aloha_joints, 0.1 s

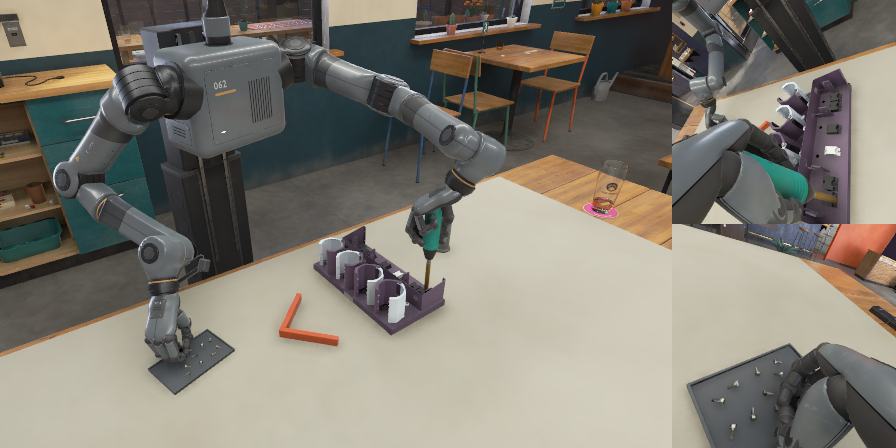R joints -40 30 -9 123 -11 -57 89, 340 -390 1, 19 18 -97, 52 -85 -6, 0, tips 18 39 107, 24 52 109, 6 44 75, -13 41 66. L joints 72 28 -57 53 102 -98 -115, 627 97 174, 16 -4 -99, 86 50 11, 28, tips 17 -25 123, 26 -70 125, 6 -69 124, -14 -43 56. Torso joints 681. Base. Camera 1042 -695 731, -57 64 -51, 75 66 -1
[1.249, 0.494, -0.997, 0.928, 1.785, -1.714, -2.002, 0.29, 0.017, -0.025, 0.123, 0.026, -0.070, 0.125, 0.006, -0.069, 0.124, -0.014, -0.043, 0.056, -0.701, 0.525, -0.155, 2.141, -0.201, -0.992, 1.548, 0.00, 0.018, 0.039, 0.107, 0.024, 0.052, 0.109, 0.006, 0.044, 0.075, -0.013, 0.041, 0.066, 0.681, 0.000, 0.000, 0.000]

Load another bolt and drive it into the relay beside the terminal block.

[1.258, 0.483, -0.996, 0.908, 1.783, -1.720, -2.007, 0.13, 0.020, -0.052, 0.114, 0.026, -0.057, 0.121, 0.005, -0.058, 0.120, -0.013, -0.042, 0.057, -0.701, 0.524, -0.156, 2.136, -0.201, -0.988, 1.549, 0.00, 0.018, 0.040, 0.106, 0.024, 0.049, 0.107, 0.006, 0.044, 0.072, -0.013, 0.041, 0.063, 0.681, 0.000, 0.000, 0.000]
